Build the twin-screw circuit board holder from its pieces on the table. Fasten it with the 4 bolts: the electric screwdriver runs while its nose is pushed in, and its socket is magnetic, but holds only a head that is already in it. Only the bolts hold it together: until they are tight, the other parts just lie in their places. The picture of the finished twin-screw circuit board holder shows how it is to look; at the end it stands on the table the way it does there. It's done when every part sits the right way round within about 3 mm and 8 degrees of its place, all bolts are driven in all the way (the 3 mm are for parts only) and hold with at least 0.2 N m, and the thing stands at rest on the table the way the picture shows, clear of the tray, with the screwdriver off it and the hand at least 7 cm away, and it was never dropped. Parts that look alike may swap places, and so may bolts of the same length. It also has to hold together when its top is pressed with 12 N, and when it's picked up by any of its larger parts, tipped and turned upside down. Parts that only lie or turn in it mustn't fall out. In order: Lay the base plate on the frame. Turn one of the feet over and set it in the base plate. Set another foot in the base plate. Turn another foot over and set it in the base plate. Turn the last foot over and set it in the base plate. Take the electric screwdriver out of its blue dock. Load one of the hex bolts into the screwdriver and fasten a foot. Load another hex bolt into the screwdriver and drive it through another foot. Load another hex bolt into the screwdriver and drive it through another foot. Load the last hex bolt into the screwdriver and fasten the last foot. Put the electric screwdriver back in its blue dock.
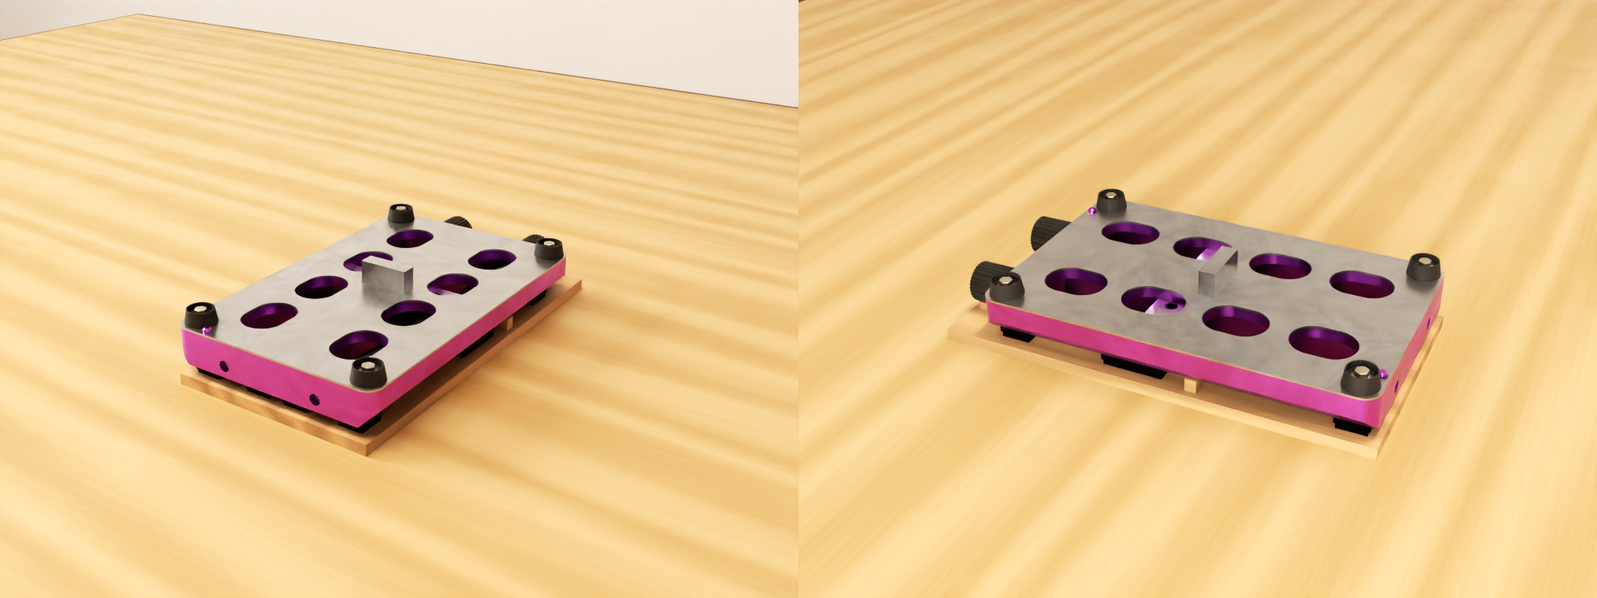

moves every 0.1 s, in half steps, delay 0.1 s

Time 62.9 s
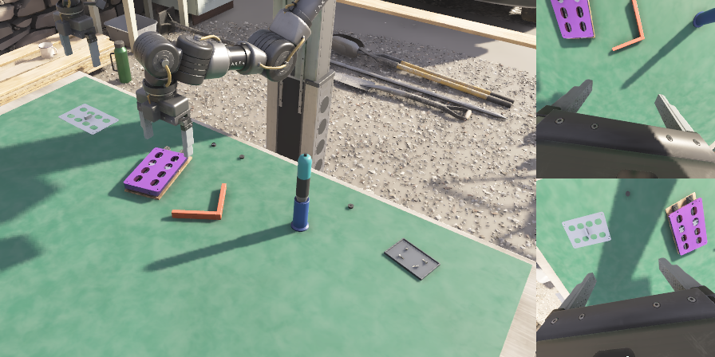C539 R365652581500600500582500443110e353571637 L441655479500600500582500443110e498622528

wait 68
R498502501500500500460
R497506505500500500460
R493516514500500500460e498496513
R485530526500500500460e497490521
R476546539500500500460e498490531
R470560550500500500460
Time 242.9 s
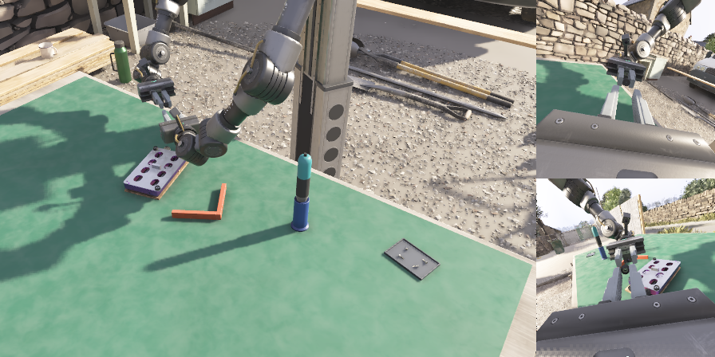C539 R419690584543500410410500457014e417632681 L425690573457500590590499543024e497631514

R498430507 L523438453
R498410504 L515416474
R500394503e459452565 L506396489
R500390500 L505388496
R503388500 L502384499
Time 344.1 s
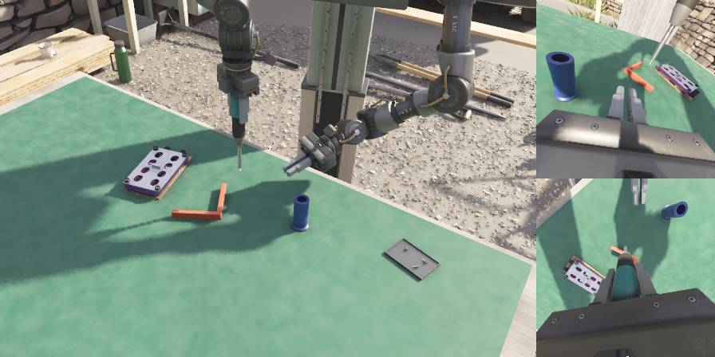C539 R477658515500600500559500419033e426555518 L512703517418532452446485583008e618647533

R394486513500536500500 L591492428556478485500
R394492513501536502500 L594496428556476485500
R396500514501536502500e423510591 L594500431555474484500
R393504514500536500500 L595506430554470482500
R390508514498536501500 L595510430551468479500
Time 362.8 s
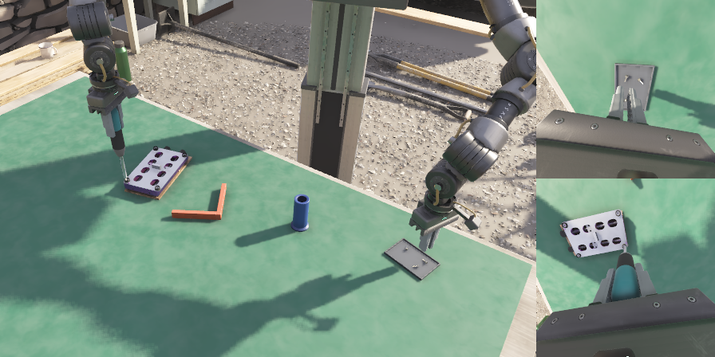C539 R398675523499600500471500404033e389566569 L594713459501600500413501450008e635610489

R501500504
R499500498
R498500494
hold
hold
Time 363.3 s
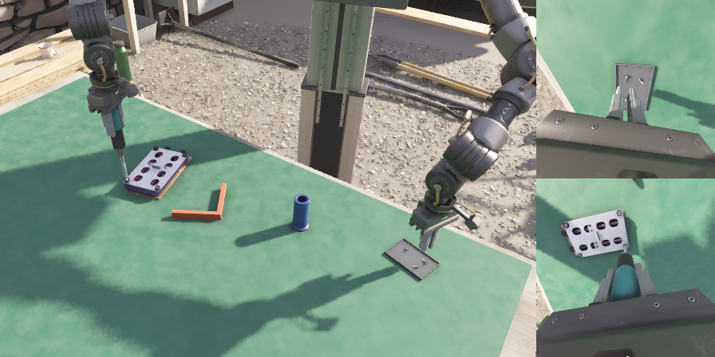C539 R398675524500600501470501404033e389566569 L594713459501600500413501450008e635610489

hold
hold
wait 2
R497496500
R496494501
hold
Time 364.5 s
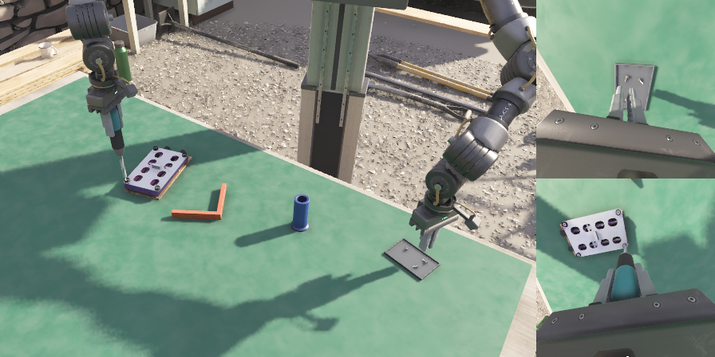C539 R398675524500600500471500404033e389566570 L594713459501600500413501450008e635610489

R499498498
R498498494
hold
R500498500
R502500506
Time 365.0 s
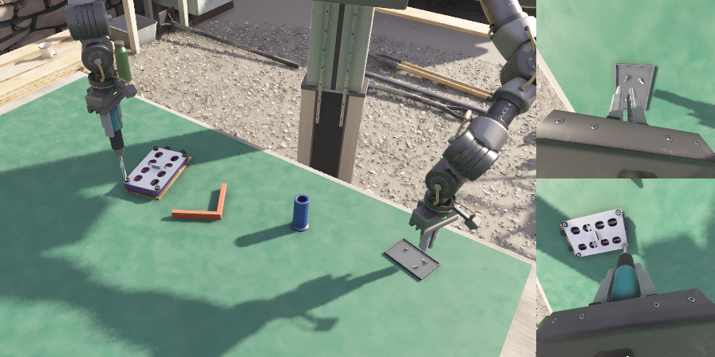C539 R397675523500600501471501404033e389566569 L594713459501600500413501450008e635610489

R502498509
R502500509
R501500504
R500500497
R499502496
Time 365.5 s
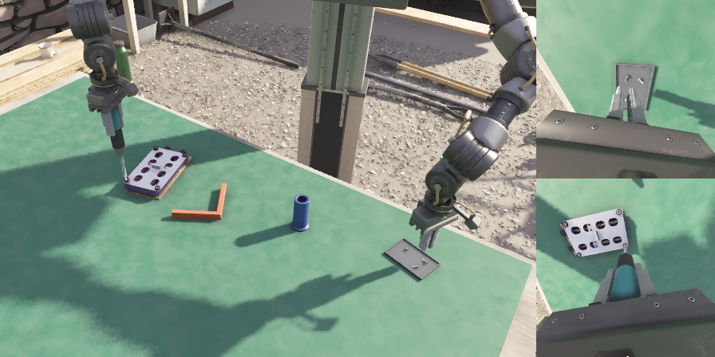C539 R398675524500600500471500404033e389566570 L594713459501600500413501450008e635610489

hold
hold
hold
hold
hold
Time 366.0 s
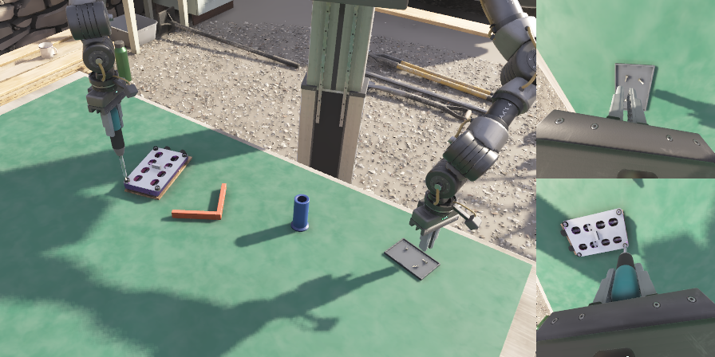C539 R398675524500600501471501404033e389566569 L594713459501600500413501450008e635610489

hold
R499500498
R499496498
R500494500
R502490499
R502484499
R502478499
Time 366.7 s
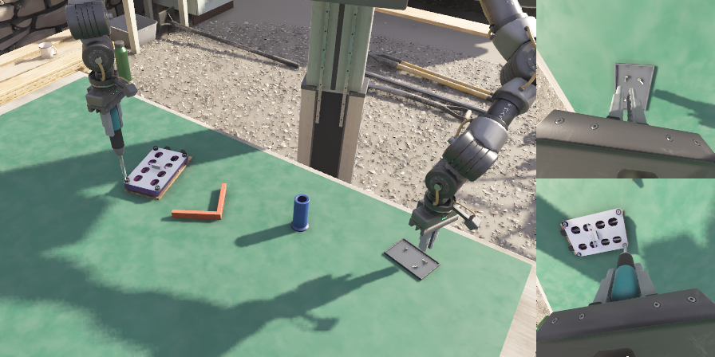C539 R397674524500600500471500404033e389565570 L594713459501600500413501450008e635610489

R503472500
R501470502
R500472500
R498480501
hold
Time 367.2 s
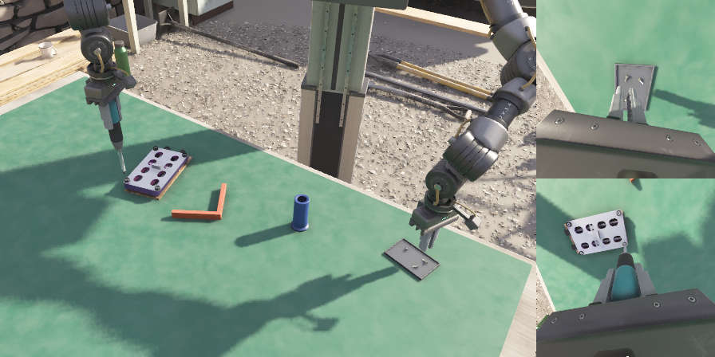C539 R397669524500600500471500404033e388563572 L594713459501600500413501450008e635610489

hold
hold
hold
hold
hold
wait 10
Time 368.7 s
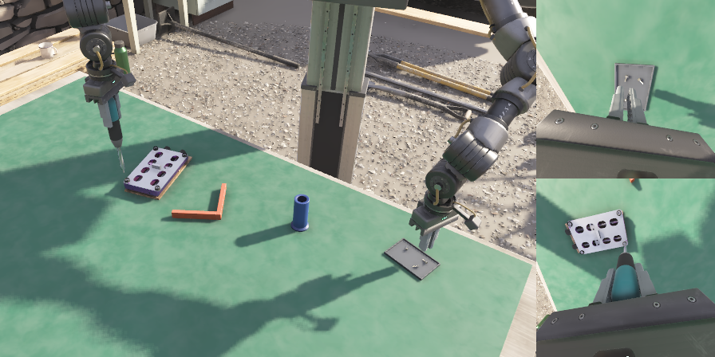C539 R397668524500600500471500404033e388562572 L594713459501600500413501450008e635610489

hold
hold
hold
hold
hold
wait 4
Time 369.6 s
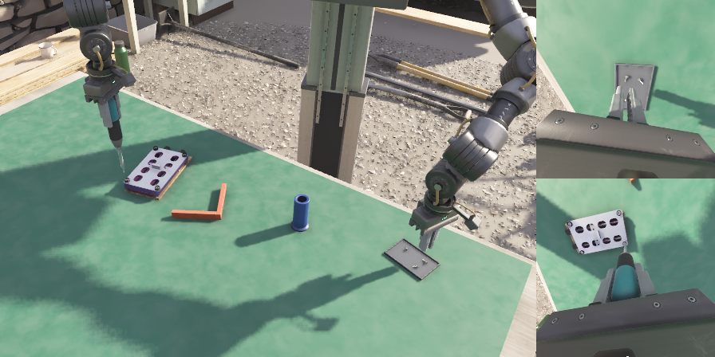C539 R397668524500600500471500404033e388562572 L594713459501600500413501450008e635610489

hold
hold
hold
hold
hold
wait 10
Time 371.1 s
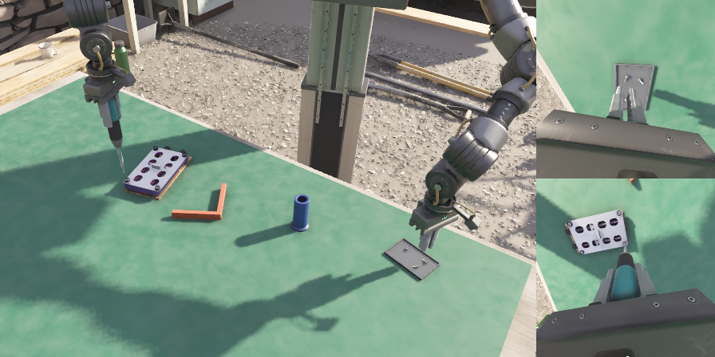C539 R397668524500600500471500404033e388562572 L594713459501600500413501450008e635610489

hold
hold
hold
hold
hold
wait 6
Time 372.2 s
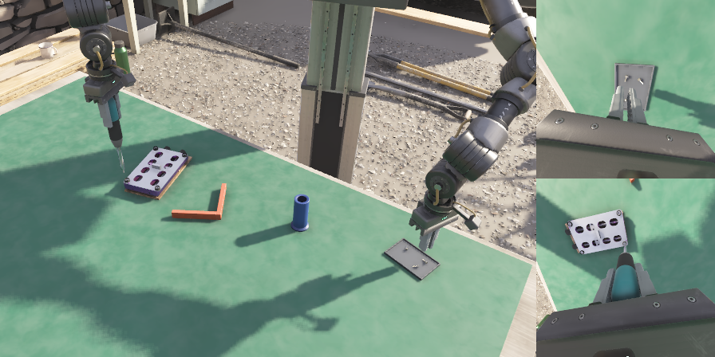C539 R397668524500600500471500404033e388562572 L594713459501600500413501450008e635610489

hold
hold
hold
hold
hold
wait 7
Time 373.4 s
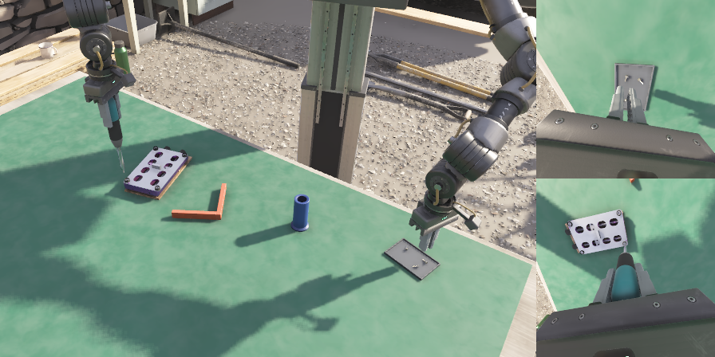C539 R397668524500600500471500404033e388562572 L594713459501600500413501450008e635610489

hold
hold
hold
hold
hold
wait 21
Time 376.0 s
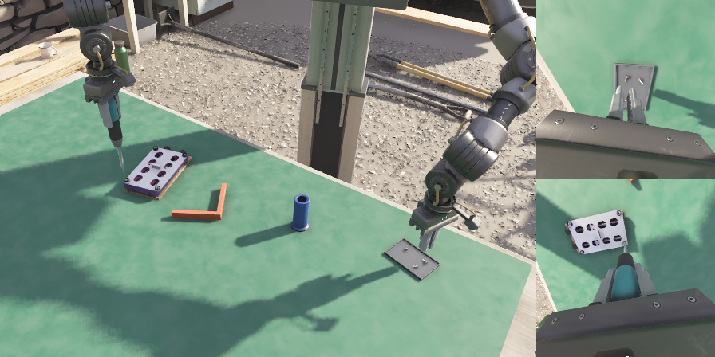C539 R397668524500600500471500404033e388562572 L594713459501600500413501450008e635610489

hold
hold
hold
hold
hold
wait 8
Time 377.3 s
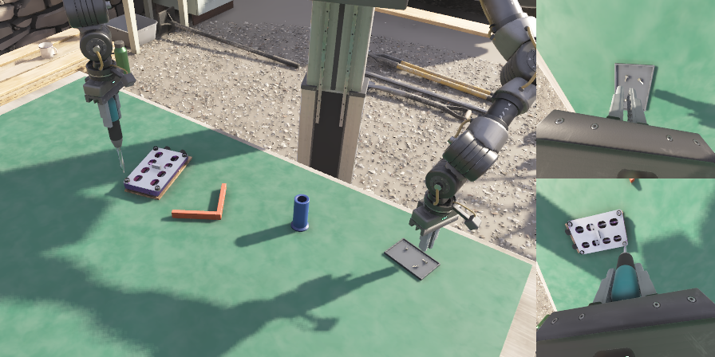C539 R397668524500600500471500404033e388562572 L594713459501600500413501450008e635610489

hold
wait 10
R503500500
R503504500
R506512500
R507522502
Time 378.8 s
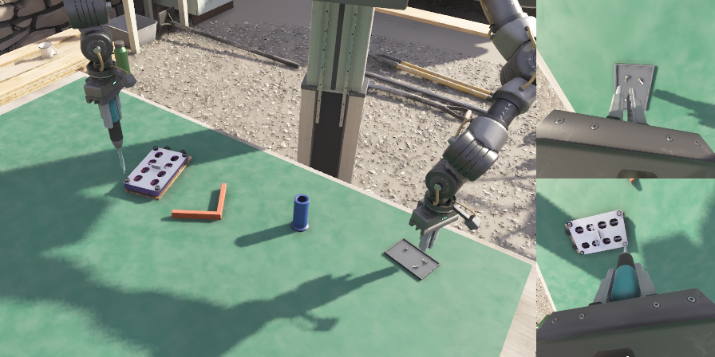C539 R398669524500600500471500404033e388563572 L594713459501600500413501450008e635610489

R507526502
R503522503
R501516502
R501510502
R501506502
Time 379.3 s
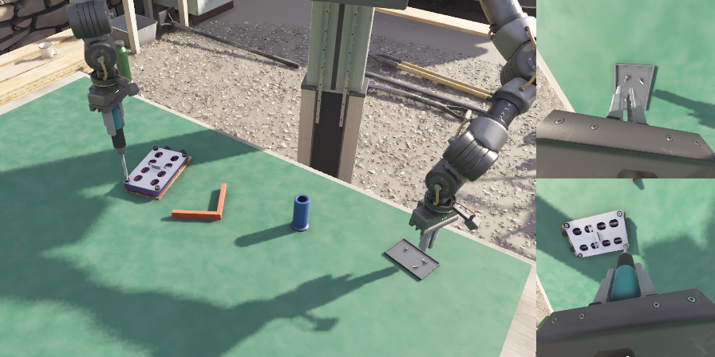C539 R399675524500600500470500404033e389566570 L594713459501600500413501450008e635610489

R500502500
R500502500
hold
hold
hold
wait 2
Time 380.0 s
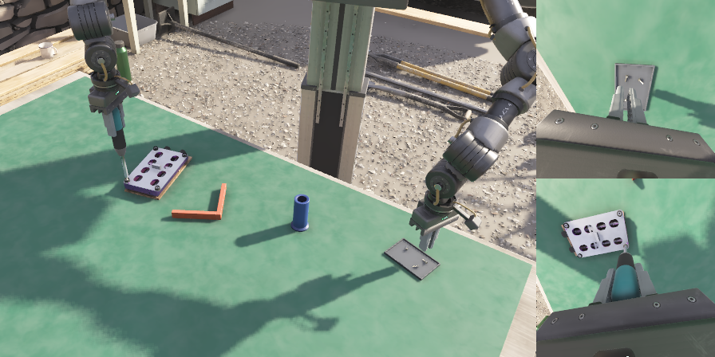C539 R399675524500600500471500404033e389566570 L594713459501600500413501450008e635610489

R500500500
R500496500
R500494500
hold
R500498500
R501502502
R501504502
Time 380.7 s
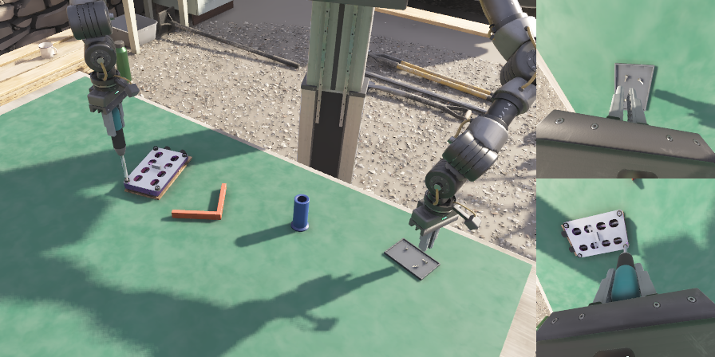C539 R398675524500600500470500404033e389566570 L594713459501600500413501450008e635610489

hold
hold
hold
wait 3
R500496497
hold
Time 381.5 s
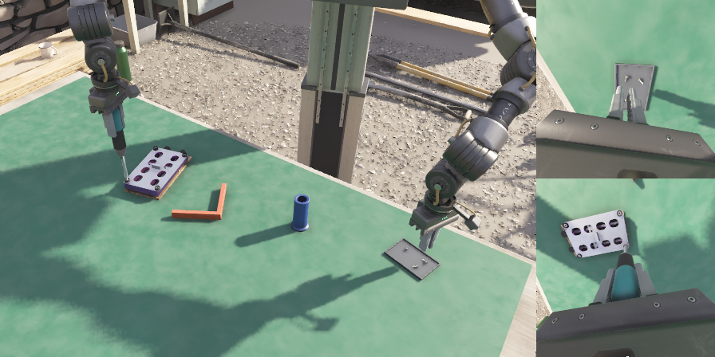C539 R398676524500600500471500404033e389566570 L594713459501600500413501450008e635610489

hold
R499498498
R499500498
R500502500
hold
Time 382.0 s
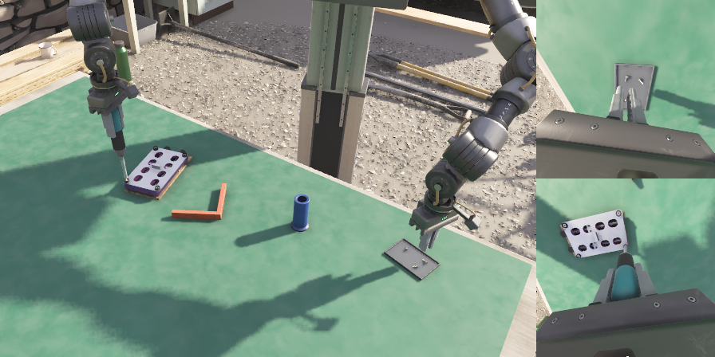C539 R398676524500600500470500404033e389567569 L594713459501600500413501450008e635610489

R500502503
R501500504
hold
R503498503
R502498499
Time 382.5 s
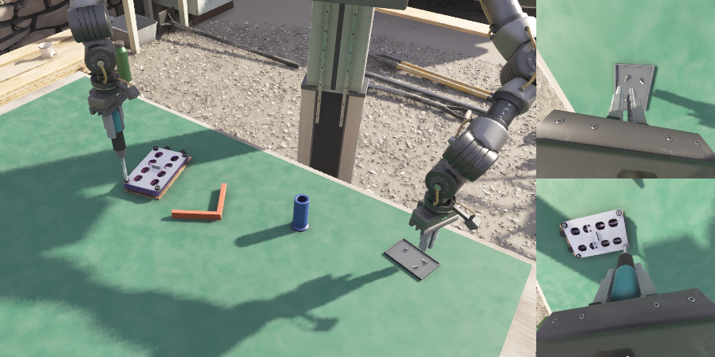C539 R398676524500600500471500404033e389567570 L594713459501600500413501450008e635610489

R500498494
R498498491
hold
R500498500
R504500507
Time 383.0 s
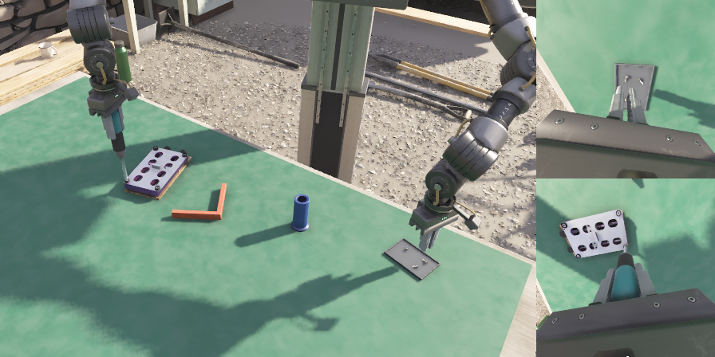C539 R398677523500600501471501404033e389567568 L594713459501600500413501450008e635610489

R504500510
hold
hold
R500500497
hold
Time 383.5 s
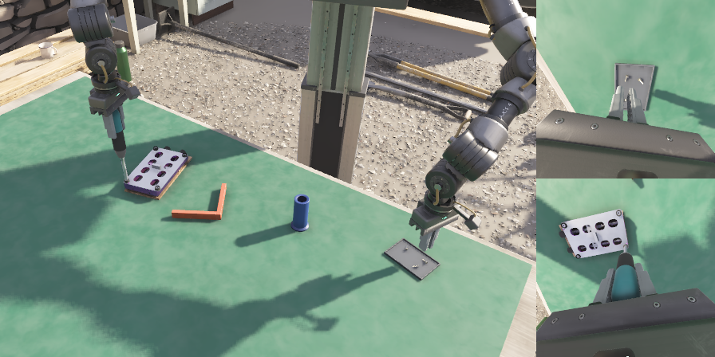C539 R398677524500600499470499404033e389567570 L594713459501600500413501450008e635610489

R500500497
hold
hold
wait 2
R500502500
R500504500
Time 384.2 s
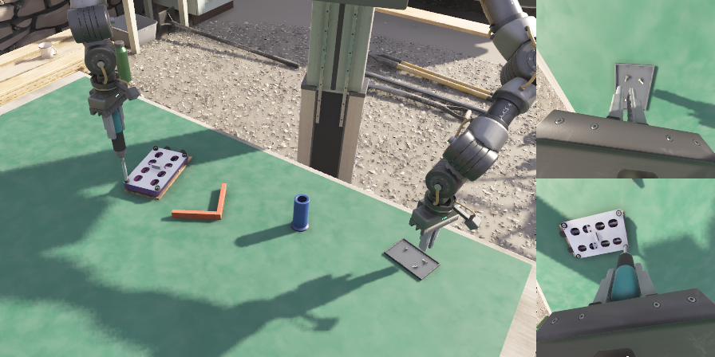C539 R398677524500600500471500404033e389567569 L594713459501600500413501450008e635610489

R500506500
hold
R500506500
hold
R500506500
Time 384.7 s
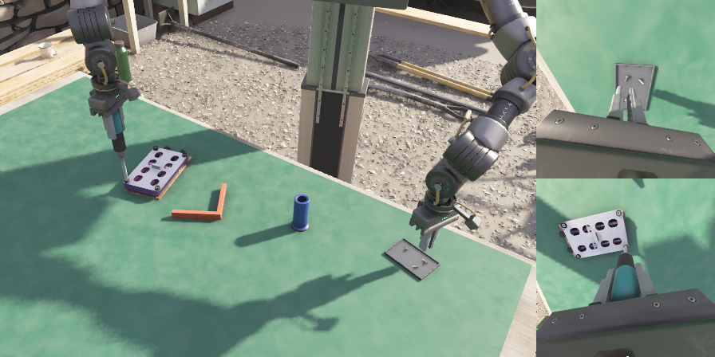C539 R398677524500600500471500404033e389568569 L594713459501600500413501450008e635610489

R500506500
hold
R500506500
R498508501
hold
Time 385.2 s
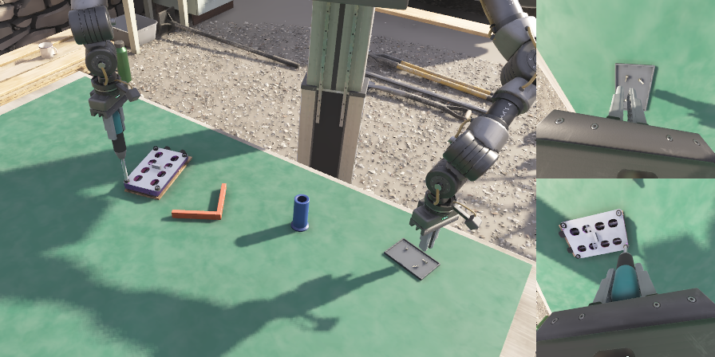C539 R398677524499600501471500404033e389568569 L594713459501600500413501450008e635610489

hold
R500506500
hold
hold
hold
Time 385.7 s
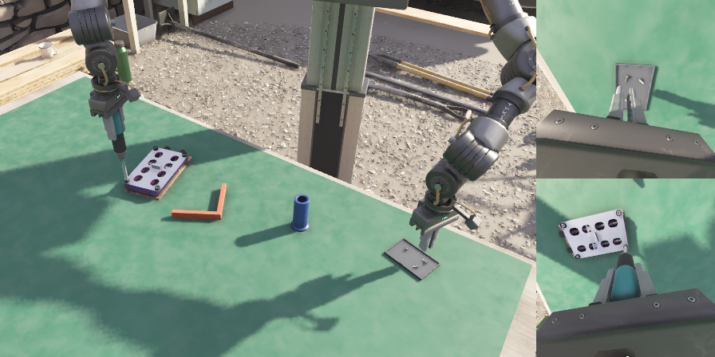C539 R398678524499600500471500404033e389568568 L594713459501600500413501450008e635610489

hold
hold
hold
R500506500
hold
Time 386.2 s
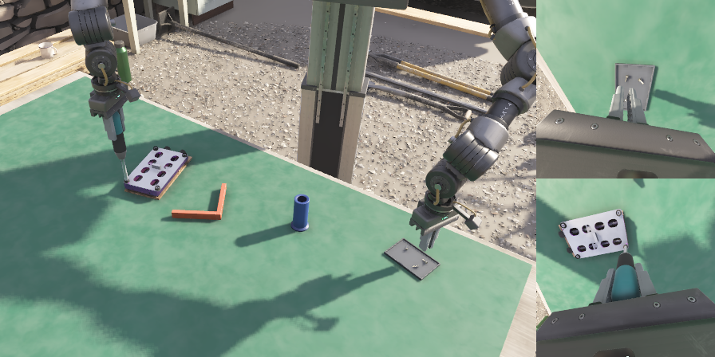C539 R398678524500600500471500404033e389568568 L594713459501600500413501450008e635610489

hold
R498508501
hold
hold
hold
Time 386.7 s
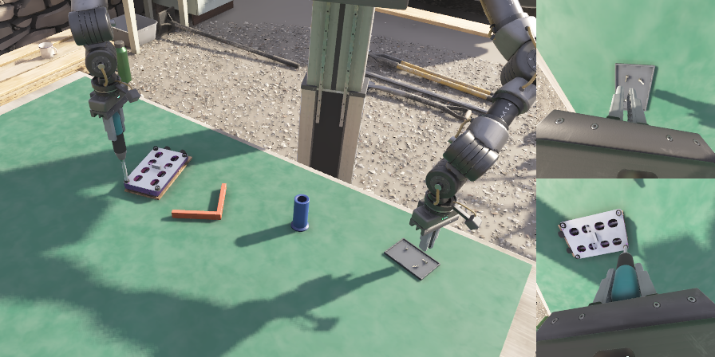C539 R398678524500600500471500404033e389568569 L594713459501600500413501450008e635610489

R500506500
hold
R500508500
hold
hold
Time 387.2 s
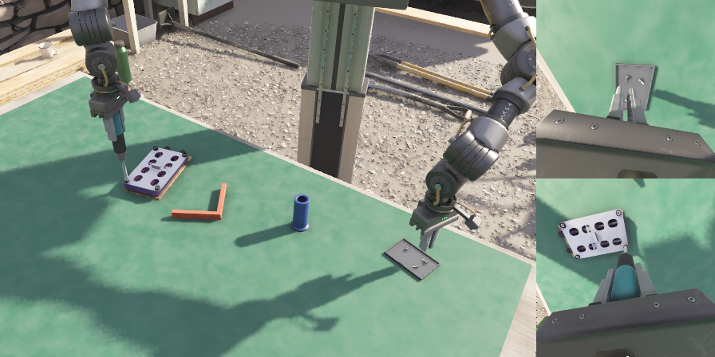C539 R398678524499600500471500404033e389568568 L594713459501600500413501450008e635610489

hold
hold
hold
R500508500
hold
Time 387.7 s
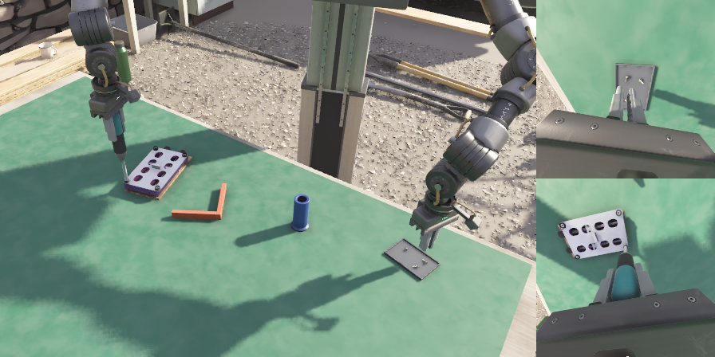C539 R398678524500600500471500404033e389568568 L594713459501600500413501450008e635610489

hold
hold
hold
R500508500
hold
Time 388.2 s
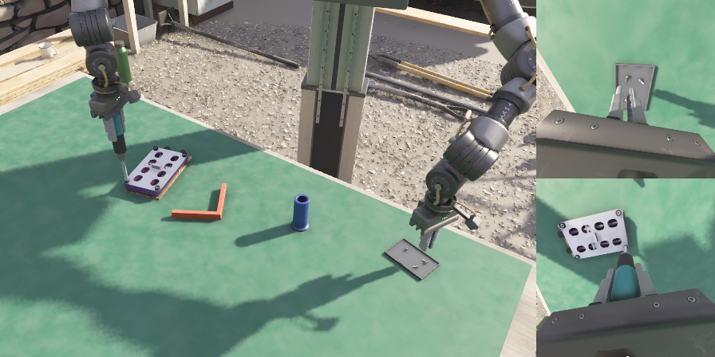C539 R398679524499600500471500404033e389568568 L594713459501600500413501450008e635610489

hold
hold
hold
R500508500
hold
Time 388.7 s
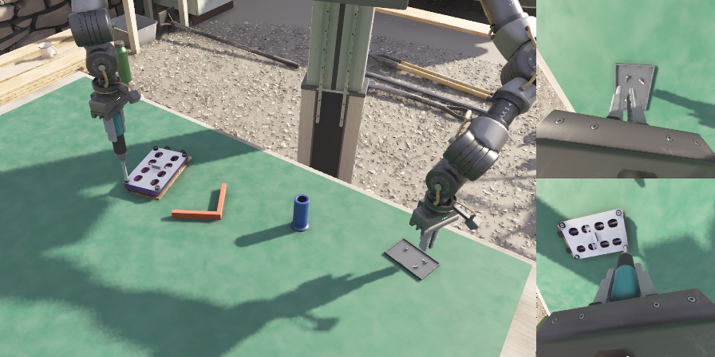C539 R398679524499600500471500404033e390569568 L594713459501600500413501450008e635610489

hold
hold
hold
hold
hold
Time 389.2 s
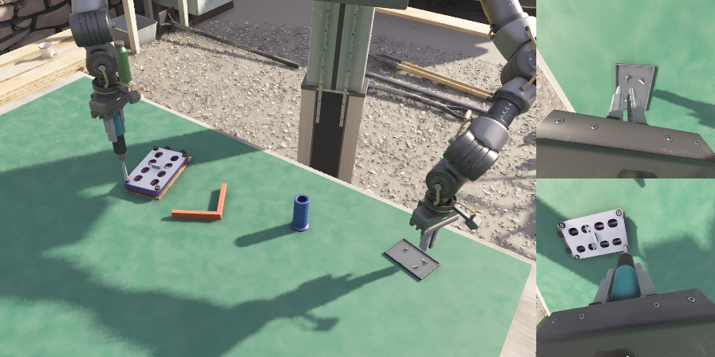C539 R398679524499600500471500404033e390569568 L594713459501600500413501450008e635610489

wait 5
R500504500
R500500500
R500498500
R500492500
R500484500
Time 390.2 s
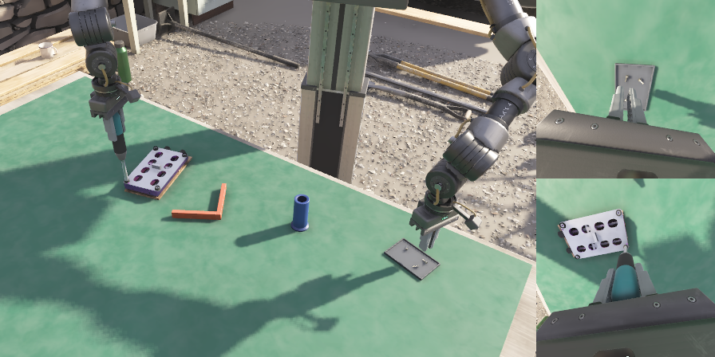C539 R398678524499600500471500404033e389568569 L594713459501600500413501450008e635610489

R500470500
R500450500
R503450500
R501460502
R500478500
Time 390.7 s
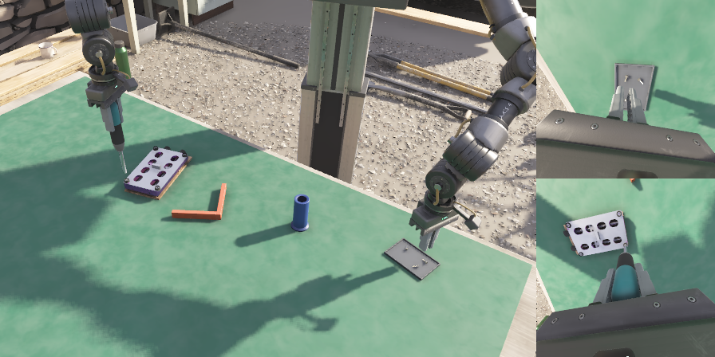C539 R398669524500600500471500404033e388564572 L594713459501600500413501450008e635610489

hold
hold
hold
hold
hold
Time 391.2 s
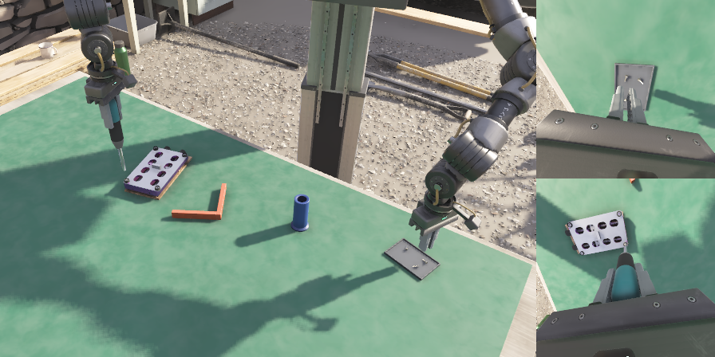C539 R398669524500600500471500404033e388563572 L594713459501600500413501450008e635610489

hold
hold
hold
hold
hold
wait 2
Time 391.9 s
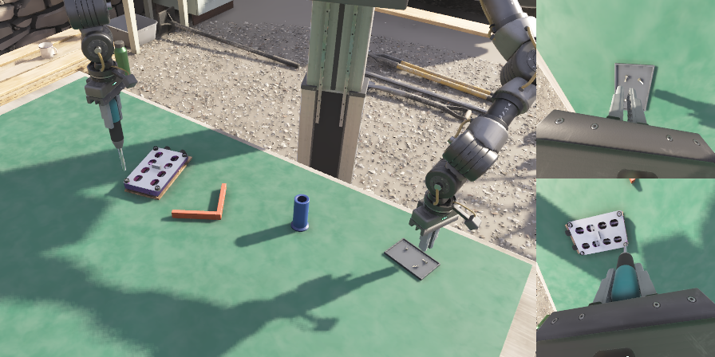C539 R398669524500600500471500404033e388563572 L594713459501600500413501450008e635610489

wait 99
L501506502500498500500
L503514500
L503528500500496500500
L502536499500496500500
L501540502500496500500
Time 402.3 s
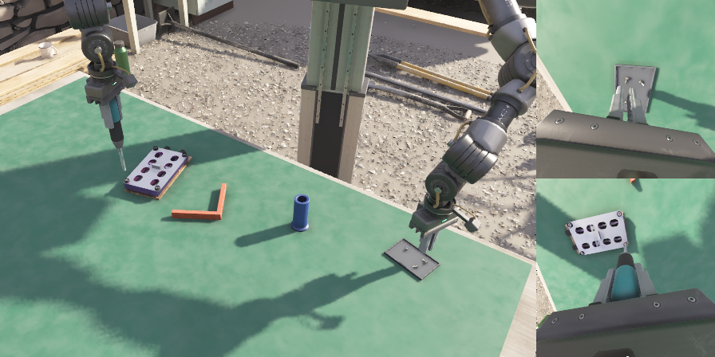C539 R398669524500600500471500404033e388563572 L594716459501600500414501449008e634612490

L500538500
L501530502
L503520500
L501510502
L500504500
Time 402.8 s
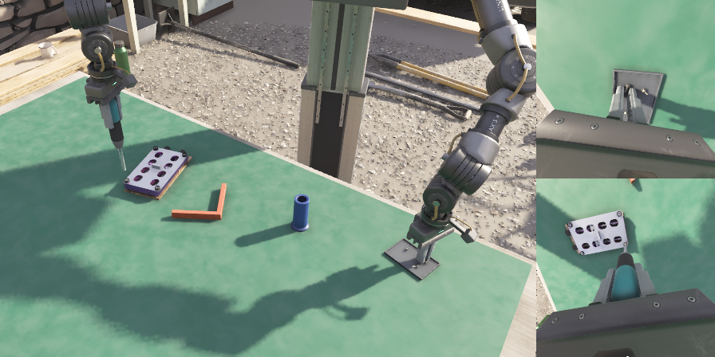C539 R398669524500600500471500404033e388563572 L594724459501600501415501447008e629616491

L500502500
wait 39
L500502500500498500492
hold
hold
hold
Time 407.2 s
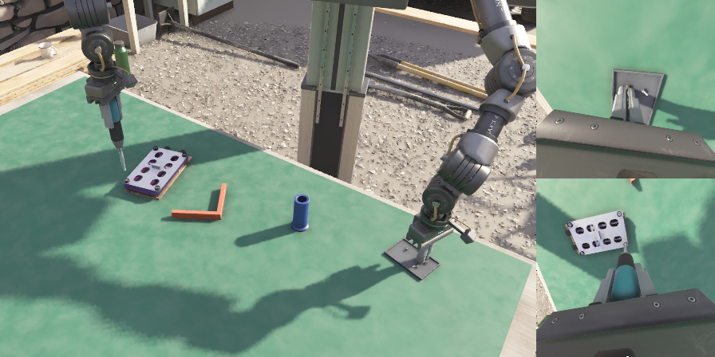C539 R398669524500600500471500404033e388563572 L594725459501600500415501447002e629616491

R506494500 L503500500
R514490498500502500500 L503496500
R530482495500508500500 L501484502
R553472494500512500500 L498466501498502501500
R576462492500518500500 L490452506497506505500
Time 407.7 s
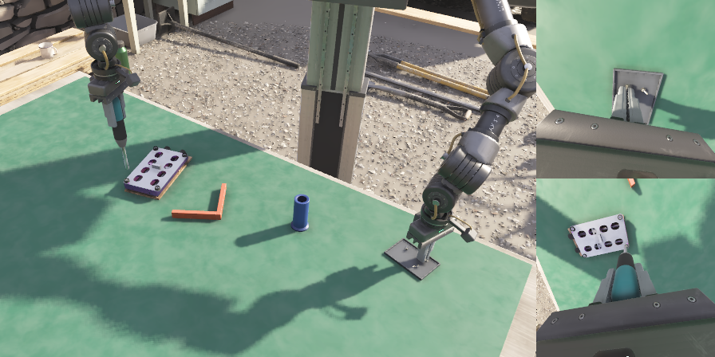C539 R402667523500600500467500406033e388563572 L594723459501600500416501446002e630616491

R594456492500522500500 L473446518494514511500
R607452492500524500500e513482454 L451446532489524518500
R610454489500524500500 L428454545483534523500
R608458490500526500500 L413462555477542528500
R611466491502526499500 L401466560474546531500
